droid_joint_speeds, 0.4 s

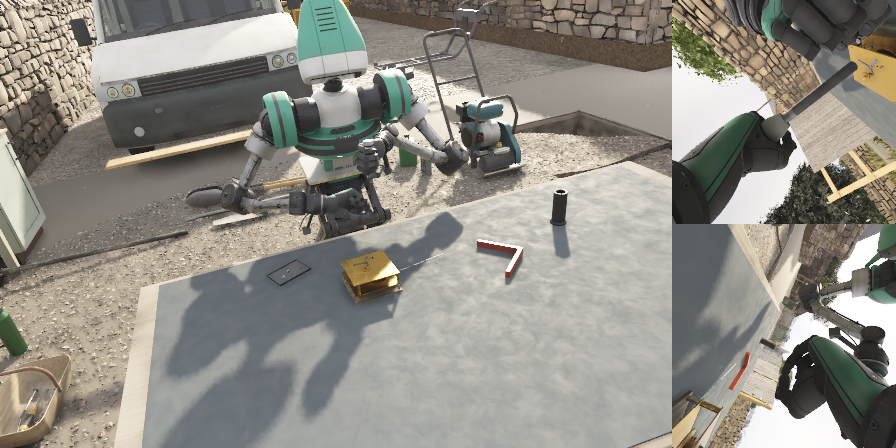R joints 15 41 -21 120 102 -50 -140, 455 -35 887, 74 62 -26, -65 76 0, 0, tips 18 40 105, 19 53 107, 6 45 63, -10 43 56, -22 42 51. L joints 42 30 -46 135 0 -51 -50, 515 -13 1053, 100 3 0, -3 100 4, 0, tips 35 -65 102, 20 -38 68, 6 -37 68, -9 -32 64, -21 -31 62. Torso joints 202. Base. Camera 1678 -369 1563, -87 16 -47, 26 96 -14

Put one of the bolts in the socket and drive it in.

[0.00, 0.00, 0.00, 0.00, 0.00, 0.00, 0.00, 1.00, 0.000, 0.000, 0.000, 0.000, 0.000, 0.000, 0.000, 0.000, 0.000, 0.000, 0.000, 0.000, 0.000, 0.000, 0.000, -0.02, -0.06, -0.08, -0.06, -0.07, 0.06, -0.01, 1.00, 0.000, 0.000, 0.000, 0.000, 0.000, 0.000, 0.000, 0.000, 0.000, 0.000, 0.000, 0.000, 0.000, 0.000, 0.000, 0.000, 0.000, 0.000, 0.000]
